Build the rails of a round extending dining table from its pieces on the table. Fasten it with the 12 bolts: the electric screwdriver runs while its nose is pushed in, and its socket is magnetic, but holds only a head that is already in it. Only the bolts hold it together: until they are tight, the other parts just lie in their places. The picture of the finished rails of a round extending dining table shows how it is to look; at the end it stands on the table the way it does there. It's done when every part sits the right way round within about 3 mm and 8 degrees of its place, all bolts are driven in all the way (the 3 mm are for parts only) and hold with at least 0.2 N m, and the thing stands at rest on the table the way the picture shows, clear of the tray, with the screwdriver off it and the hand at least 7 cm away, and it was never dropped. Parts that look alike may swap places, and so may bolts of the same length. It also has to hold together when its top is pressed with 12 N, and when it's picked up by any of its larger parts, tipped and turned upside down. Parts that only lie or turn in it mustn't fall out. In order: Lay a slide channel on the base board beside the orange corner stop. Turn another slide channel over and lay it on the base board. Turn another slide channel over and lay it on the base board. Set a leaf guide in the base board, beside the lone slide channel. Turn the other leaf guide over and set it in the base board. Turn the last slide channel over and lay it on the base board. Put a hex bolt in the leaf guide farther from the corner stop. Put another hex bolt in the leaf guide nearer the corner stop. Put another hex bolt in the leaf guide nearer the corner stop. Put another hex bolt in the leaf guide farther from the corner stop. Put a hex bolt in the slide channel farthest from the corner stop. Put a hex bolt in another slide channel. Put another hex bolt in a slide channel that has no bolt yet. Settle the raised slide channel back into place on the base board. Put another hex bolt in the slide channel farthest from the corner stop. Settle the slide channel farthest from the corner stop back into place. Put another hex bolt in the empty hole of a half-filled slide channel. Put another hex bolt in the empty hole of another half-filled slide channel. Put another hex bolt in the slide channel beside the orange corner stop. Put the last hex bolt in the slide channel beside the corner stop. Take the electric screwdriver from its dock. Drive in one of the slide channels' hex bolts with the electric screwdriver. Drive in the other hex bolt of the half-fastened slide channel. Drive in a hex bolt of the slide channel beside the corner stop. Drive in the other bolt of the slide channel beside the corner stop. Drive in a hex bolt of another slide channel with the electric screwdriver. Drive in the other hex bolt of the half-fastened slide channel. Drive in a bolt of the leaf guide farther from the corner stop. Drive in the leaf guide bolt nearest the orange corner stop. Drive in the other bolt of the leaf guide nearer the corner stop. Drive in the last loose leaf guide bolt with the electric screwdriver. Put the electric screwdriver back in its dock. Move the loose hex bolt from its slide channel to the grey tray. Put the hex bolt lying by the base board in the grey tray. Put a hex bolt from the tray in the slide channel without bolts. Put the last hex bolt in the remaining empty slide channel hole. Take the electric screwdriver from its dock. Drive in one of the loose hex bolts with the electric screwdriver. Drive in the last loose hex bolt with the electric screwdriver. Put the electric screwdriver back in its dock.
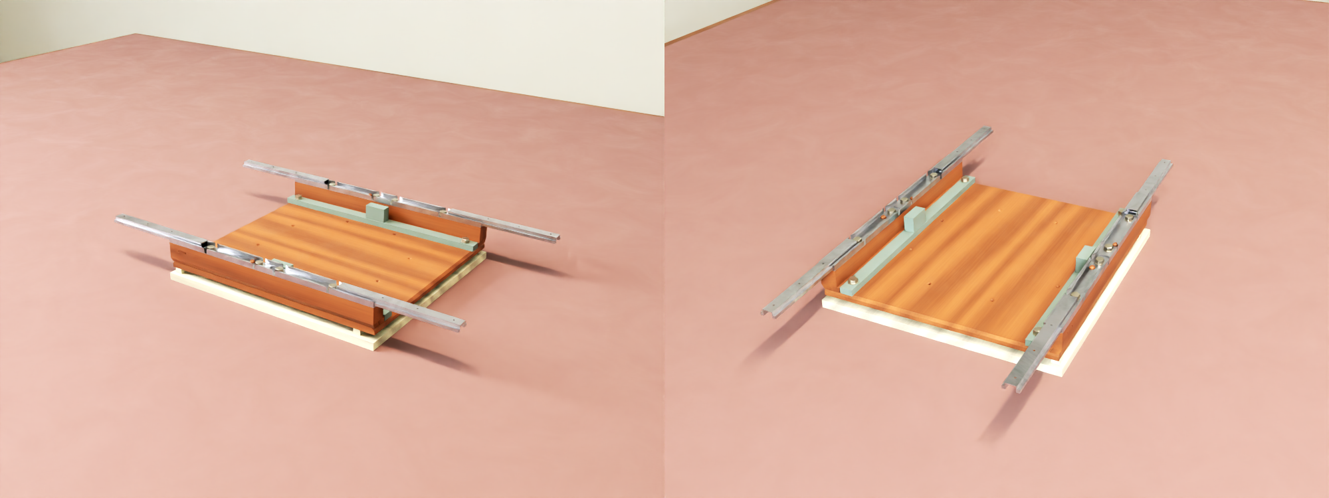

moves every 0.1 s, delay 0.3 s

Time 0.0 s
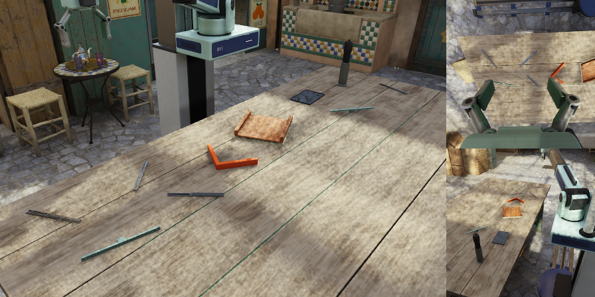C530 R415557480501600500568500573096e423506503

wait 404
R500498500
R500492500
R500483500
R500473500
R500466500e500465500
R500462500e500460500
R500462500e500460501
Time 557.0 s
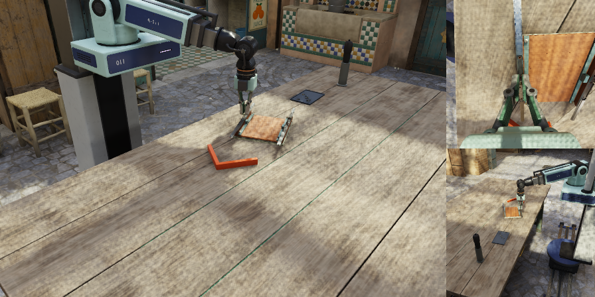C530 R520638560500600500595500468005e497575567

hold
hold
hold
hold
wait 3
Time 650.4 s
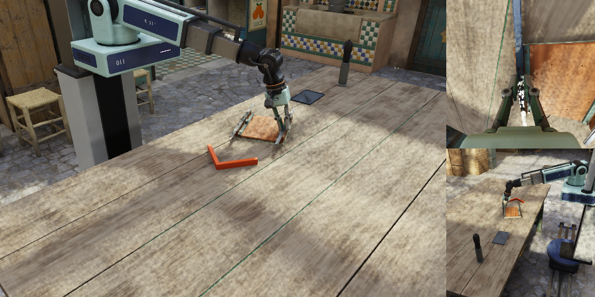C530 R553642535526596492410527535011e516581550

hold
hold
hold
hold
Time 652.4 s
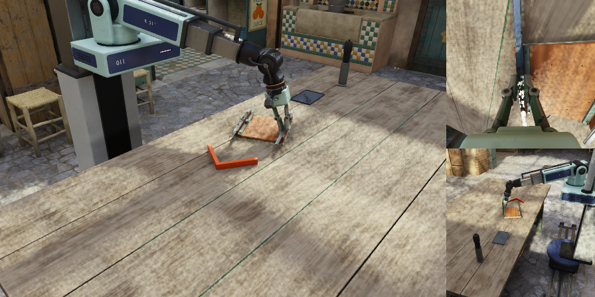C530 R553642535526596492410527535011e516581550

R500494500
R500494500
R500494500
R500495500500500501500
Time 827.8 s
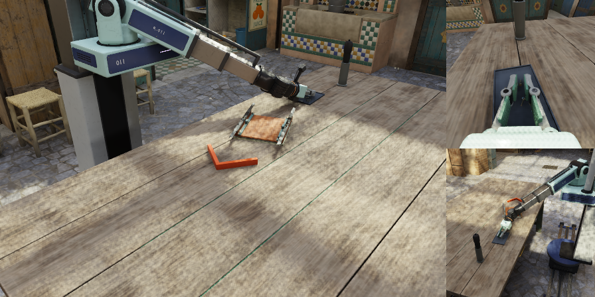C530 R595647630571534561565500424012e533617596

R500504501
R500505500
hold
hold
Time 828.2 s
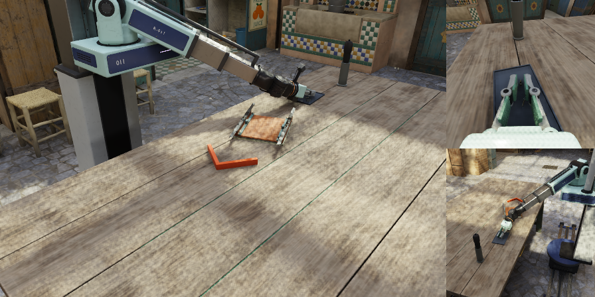C530 R595647630574534558562500422012e532617597

hold
hold
hold
hold
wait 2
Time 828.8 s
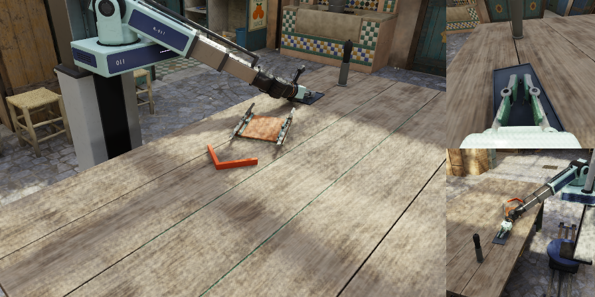C530 R595649630574534558562500421012e532618597

R500501500500500500494
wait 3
R500499500
hold
hold
R500501500500500501496
hold
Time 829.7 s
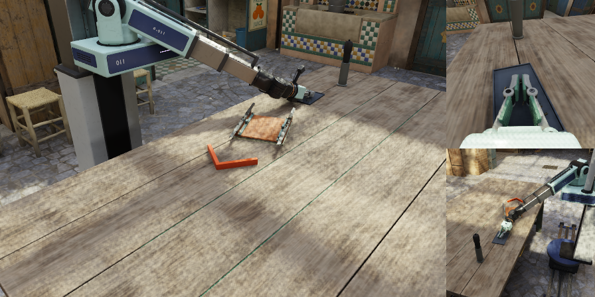C530 R595649630574534558562500421006e532618597

hold
R500500500500500500508
hold
hold
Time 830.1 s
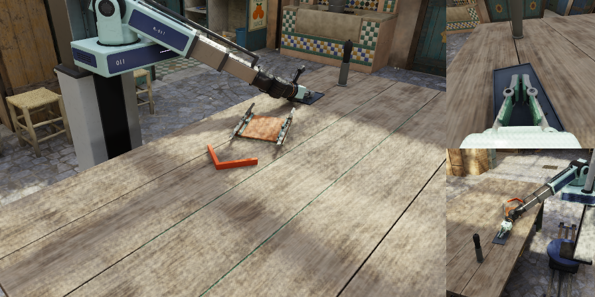C530 R595649630574535558562500421006e532618597

hold
hold
hold
hold
hold
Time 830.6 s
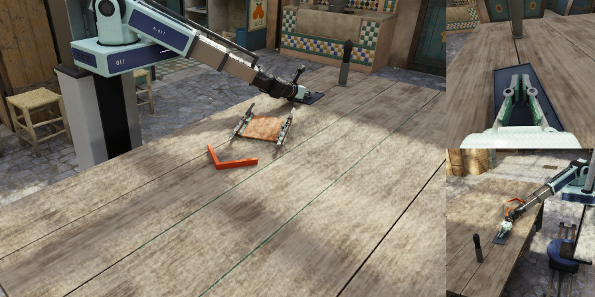C530 R595649630574535558562500421006e532618597

hold
R500494500
R500483500
R497469495498499502500
R494457488497498504500
R489456476493495507500
R483465464490493511500
R480479455487491514500
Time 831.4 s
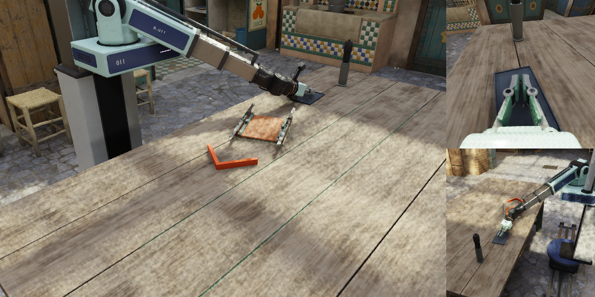C530 R595644630573535558562500422006e531614597

R478491450486491516500
R477499449485490516500
R477502448484490515500
R477502448484490515500
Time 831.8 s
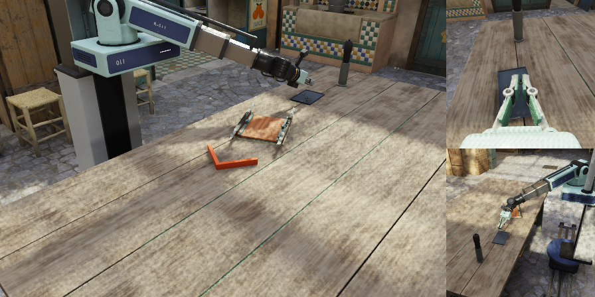C530 R591632620565548559567499426006e530597588

R477502448483490515500
R477502449483490514500
R476502449482490513500
R477501449482490513500
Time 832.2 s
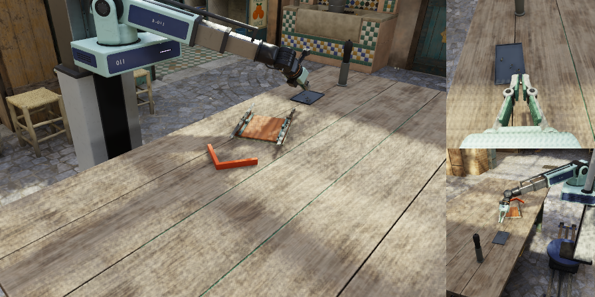C530 R583632603549567555575500434006e532587576

R478501449482490512500
R478501449481489512500
R478502449481489511500
R478502449481489511500
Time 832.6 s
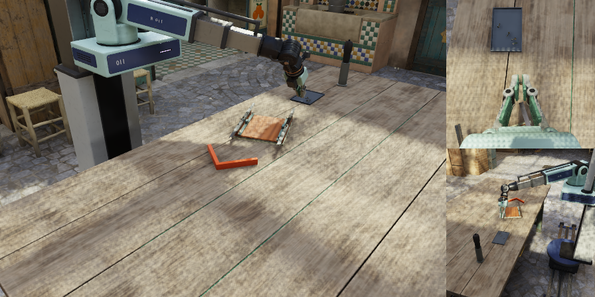C530 R575632587532583545582500443006e534579567

R479502448481490510500
R480501450481490509500
R481500454482491508500
R483500461484492507500
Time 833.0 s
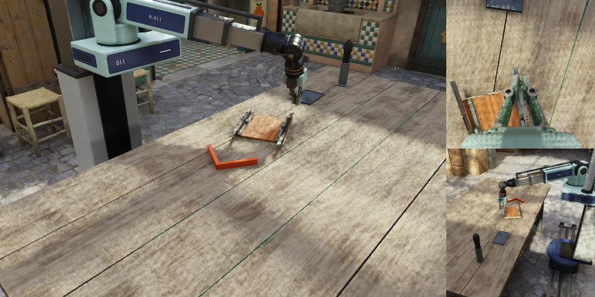C530 R568632570516594529588500453006e535575560

R486501467486493506500
R489502475490494504500
R492503482492496503500
R495503490
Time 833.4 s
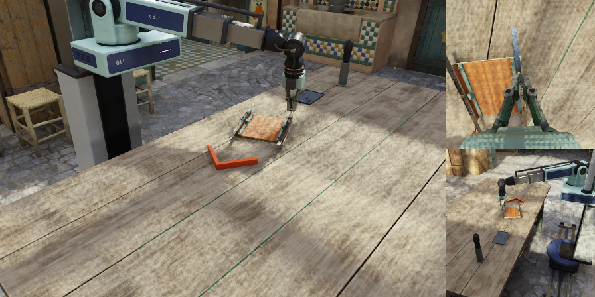C530 R561632554505599510593500462006e535572556

R498503495
R500502499499499500500
R500501500
hold
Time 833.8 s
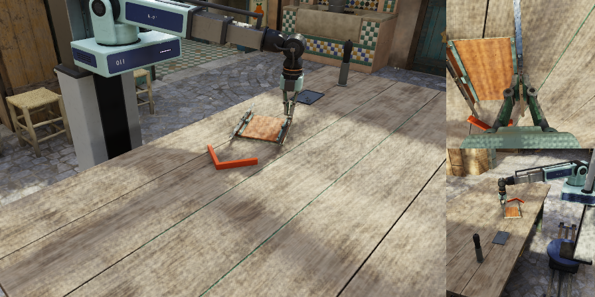C530 R558633547500600500594500467006e535572555

hold
hold
hold
hold
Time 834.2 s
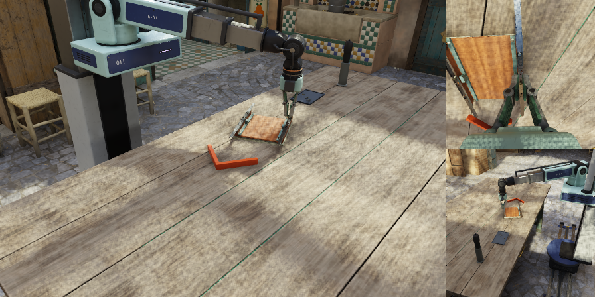C530 R558634547500600499595500468006e534573555

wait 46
R500504500
R500508500
R500511500
R500510500
R500507500
hold
hold
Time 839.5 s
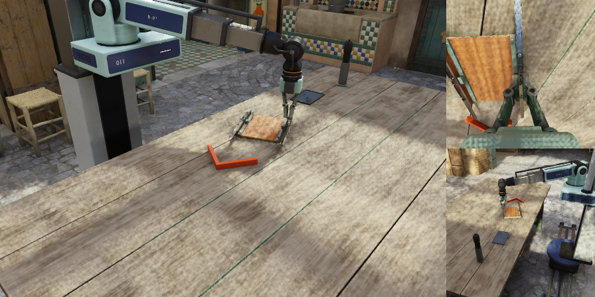C530 R558636547500600499595500468006e535575555

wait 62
R500501499
R500502499
R500503499
R500503500
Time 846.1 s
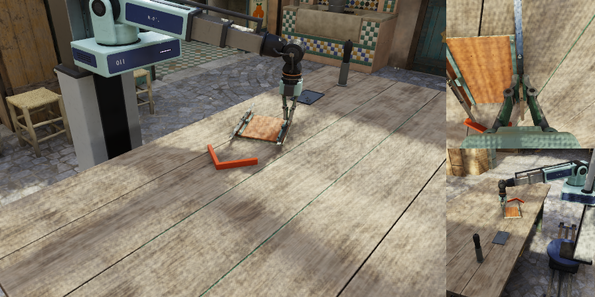C530 R558637547500600499595500468006e535576555

R500502500
hold
hold
hold
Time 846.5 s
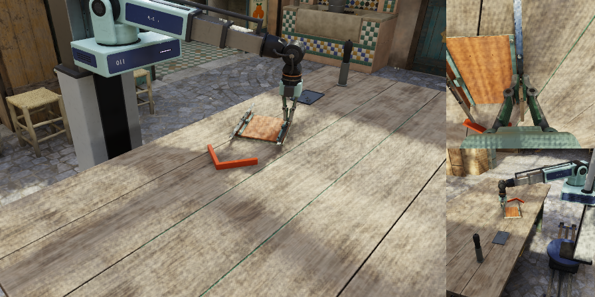C530 R558638547500600499595500468006e535577554

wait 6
R500501500
hold
R500503500
R500504500
R500504500
R500504500
hold
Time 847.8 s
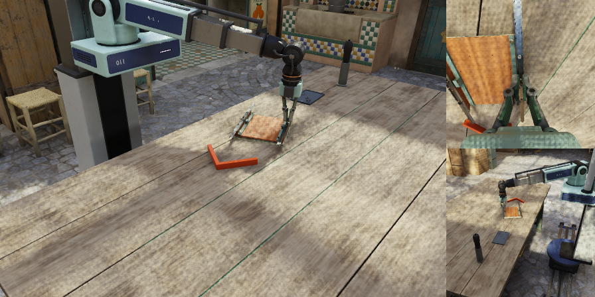C530 R558639547500600499595500468006e535577554

hold
hold
hold
hold
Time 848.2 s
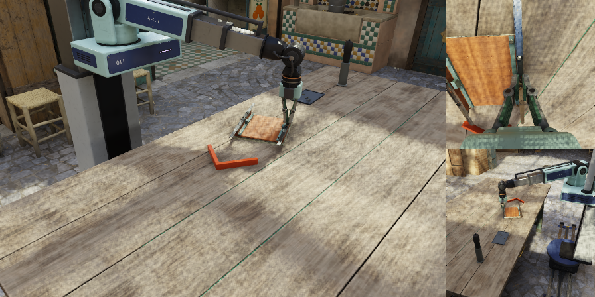C530 R558640547500600499595500468006e535578554

hold
hold
hold
hold
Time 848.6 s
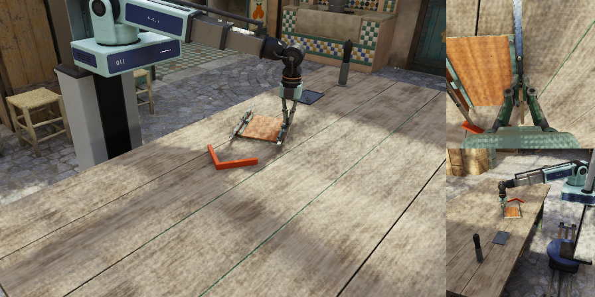C530 R558640547500600499595500468006e535578554

hold
R500500500500501500500
R500500500500503500500
R500501500
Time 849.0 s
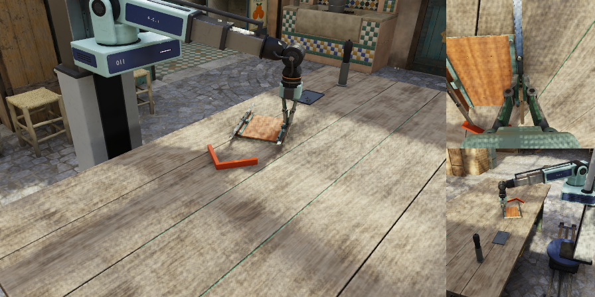C530 R558640547500600499595500468006e535578554

R500502500
R500503499
hold
R500501499
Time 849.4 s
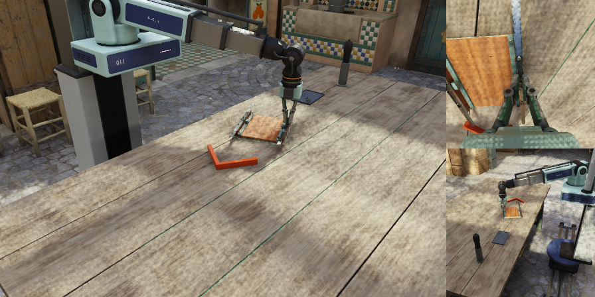C530 R558640547500600499594500466006e535578554

hold
hold
hold
hold
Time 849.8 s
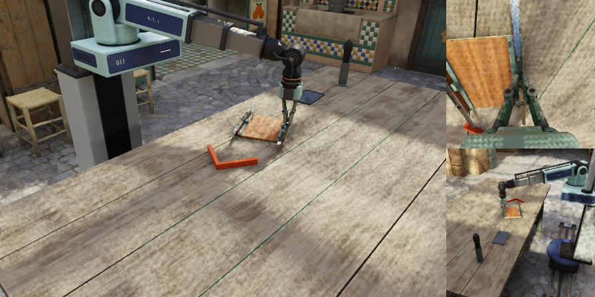C530 R558641547500600500594500465006e535579554

hold
hold
hold
hold
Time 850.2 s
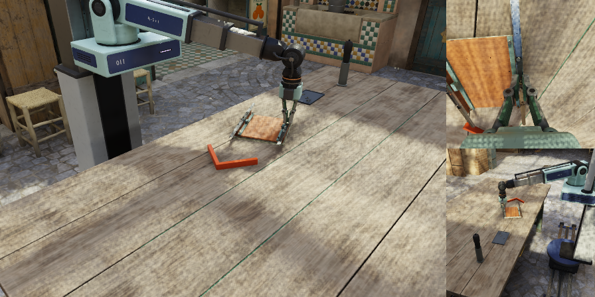C530 R558641547500600500594500465006e535579554

hold
hold
R500501500
hold
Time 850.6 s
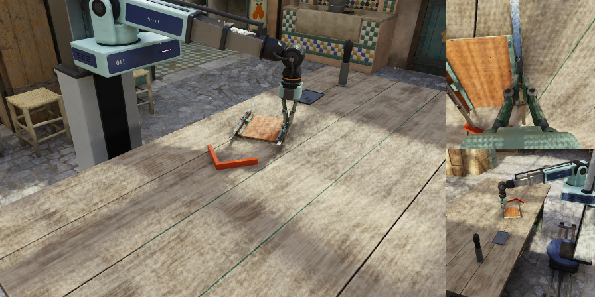C530 R558641547500600500594500465006e535579554

hold
R500501499
hold
hold
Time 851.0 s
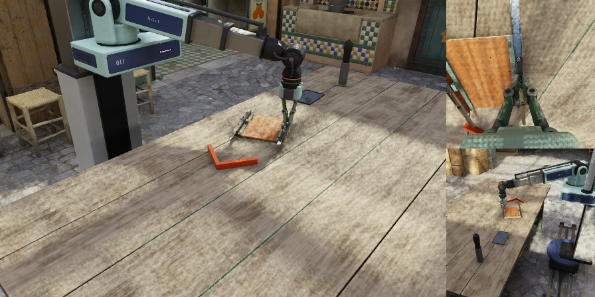C530 R558641547500600500594500465006e535579554

hold
hold
hold
hold
hold
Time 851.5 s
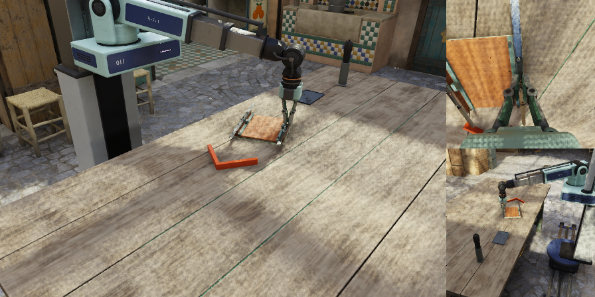C530 R558641547500600500594500465006e535579554

hold
R500501499500500500514
R500501499500500500504
hold
hold
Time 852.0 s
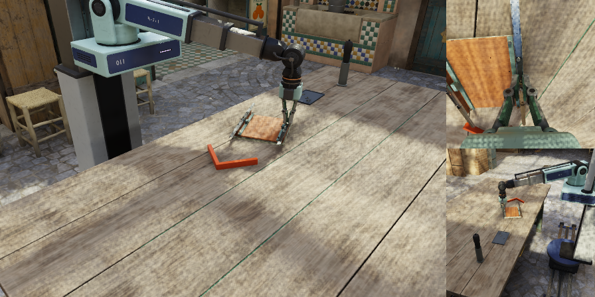C530 R558641547500600500594500465006e535579554

hold
hold
hold
hold
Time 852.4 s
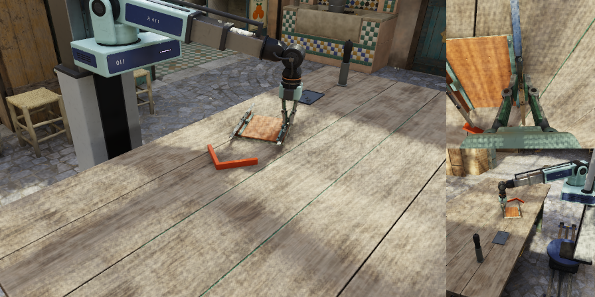C530 R558641546500600500594500465011e535579554

hold
hold
hold
hold
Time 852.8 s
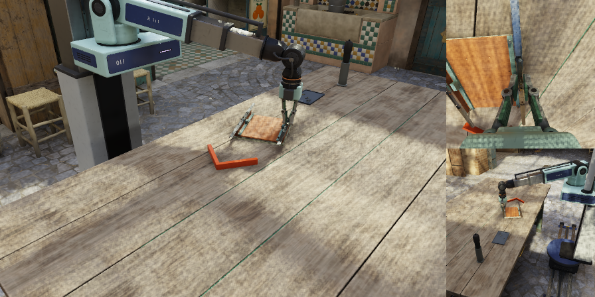C530 R558641546500600500594500465011e535579554

R500500501
R500497501
R500495501
R500494500
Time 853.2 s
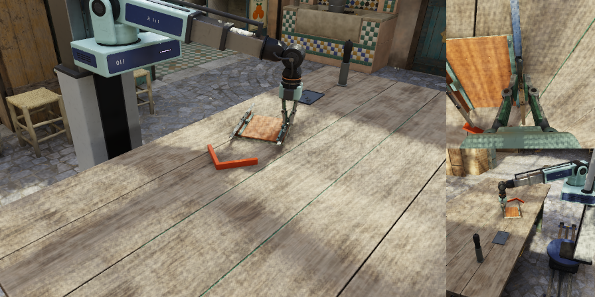C530 R558641546500600500594500465011e535579554

R500495500500500500506
hold
R500498500
hold
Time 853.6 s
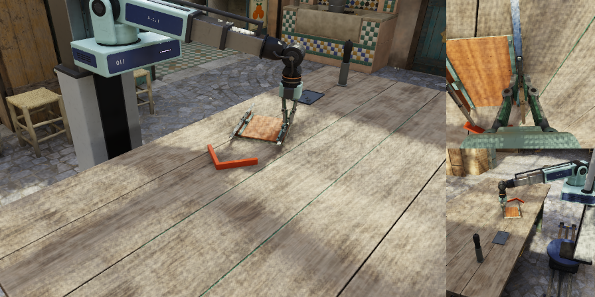C530 R558639547500600500594500465010e535578554

hold
hold
hold
hold
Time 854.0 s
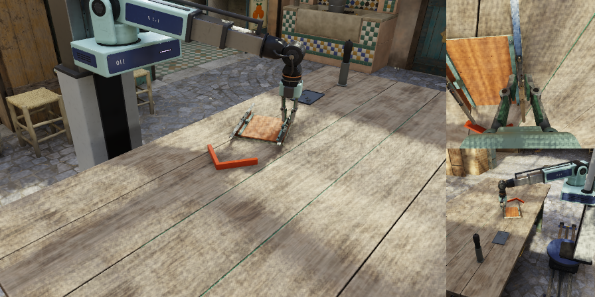C530 R558639546500600500594500465017e535577554

hold
hold
hold
hold
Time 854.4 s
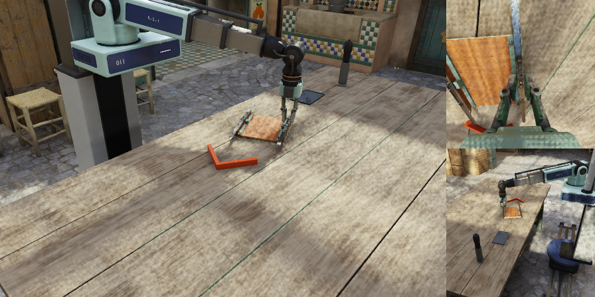C530 R558639546500600500594500465017e535577554

hold
hold
hold
hold
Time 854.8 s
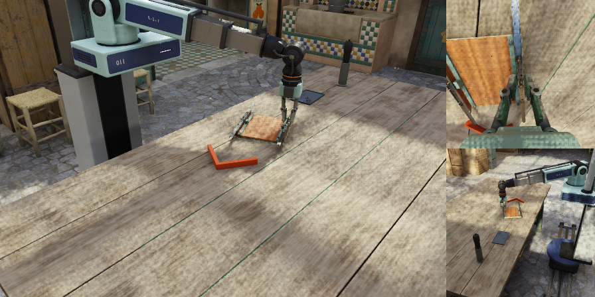C530 R558639546500600500594500465017e535577554

hold
hold
hold
hold
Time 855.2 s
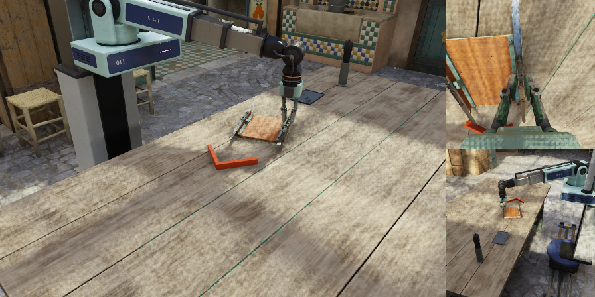C530 R558639546500600500594500465017e535577554

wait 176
R500500500500500500493
R499500498
R499501497501499500500
R498501495502498500500
R499501496502498500500
R499501497
hold
R500500499
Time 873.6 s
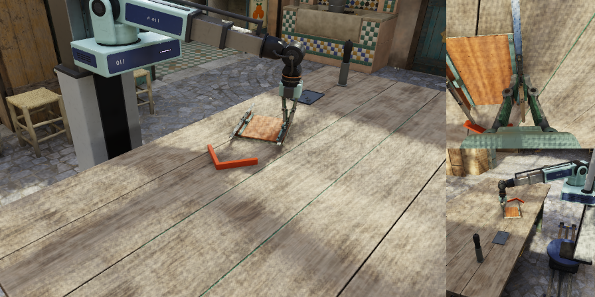C530 R557639545500600501594500467009e534577553

hold
hold
hold
hold
hold
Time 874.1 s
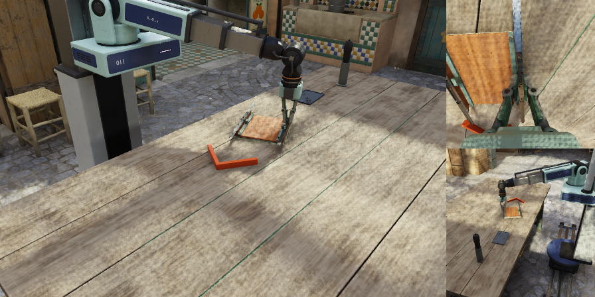C530 R557639545500600502595500467009e534578552

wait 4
R499502500
R499504500
R499505500
R500504500
hold
R500501500
hold
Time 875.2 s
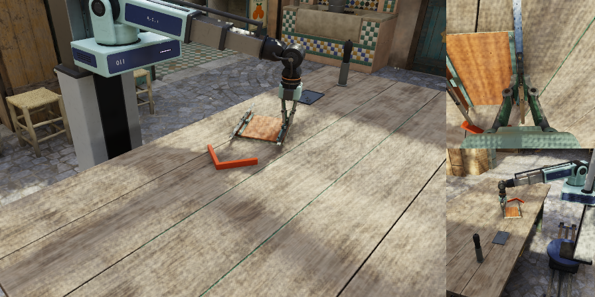C530 R557640545500600502594500467009e534578552

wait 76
R501501500
hold
hold
hold
hold
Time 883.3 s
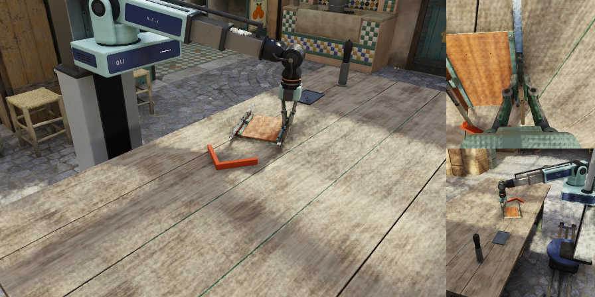C530 R557641545500600502594500467009e534579552

hold
hold
hold
hold
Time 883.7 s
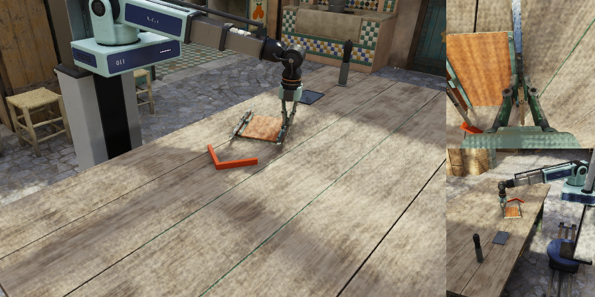C530 R557641545500600502594500467009e534579552

hold
hold
hold
hold
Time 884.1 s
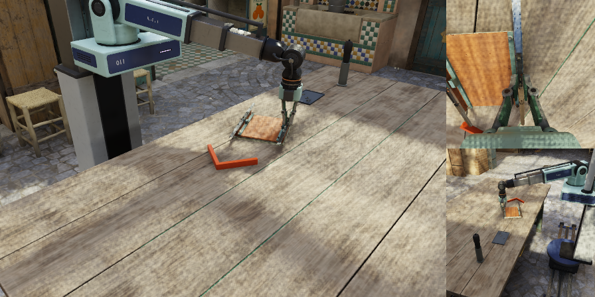C530 R557641545500600502594500467009e534579552

hold
hold
hold
hold
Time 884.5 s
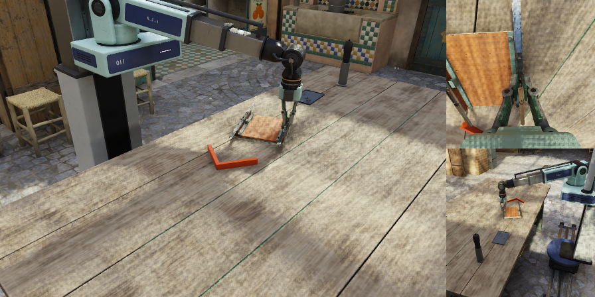C530 R557641545500600502594500467009e534579552

hold
hold
hold
hold
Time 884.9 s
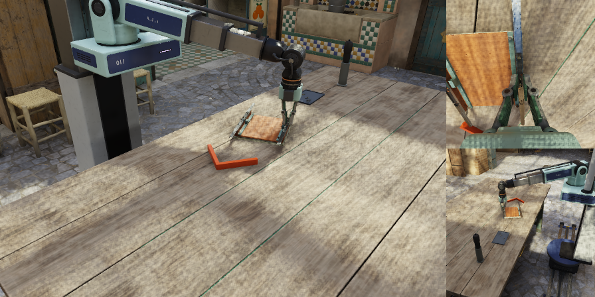C530 R557641545500600502594500467009e534579552

hold
hold
hold
hold
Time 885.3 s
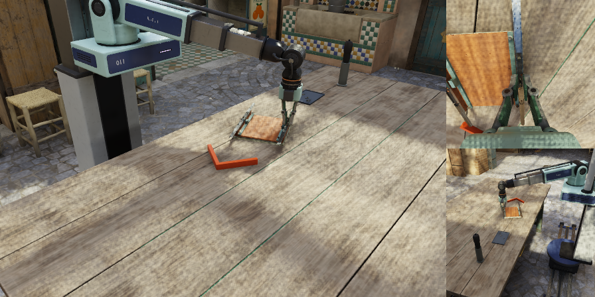C530 R557641545500600502594500467009e534579552

hold
hold
hold
hold
